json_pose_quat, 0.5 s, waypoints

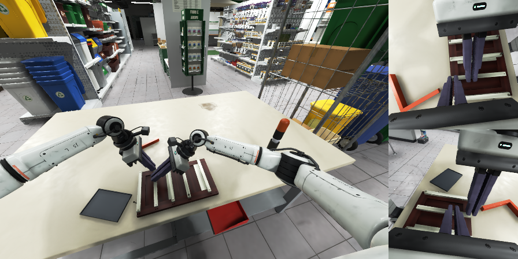R 495 51 38, -1 75 -66, 100 1 0, 7. L 547 59 41, 1 -31 -95, -100 -4 0, 6. Base. Head -16 38. Camera 152 -24 531, 76 -22 -61, -27 -96 0
{"right": {"position": [0.495, 0.051, 0.038], "rotation": [0.292, -0.641, -0.648, -0.290], "gripper": 0.007}, "left": {"position": [0.547, 0.059, 0.041], "rotation": [0.111, 0.713, -0.683, 0.113], "gripper": 0.006}, "base": [0.000, 0.000, 0.000], "head": [-0.278, 0.662]}

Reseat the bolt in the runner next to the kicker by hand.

{"right": {"position": [0.494, 0.049, 0.031], "rotation": [0.290, -0.644, -0.649, -0.284], "gripper": 0.009}, "left": {"position": [0.547, 0.060, 0.042], "rotation": [0.098, 0.774, -0.614, 0.122], "gripper": 0.000}, "head": [-0.276, 0.662]}
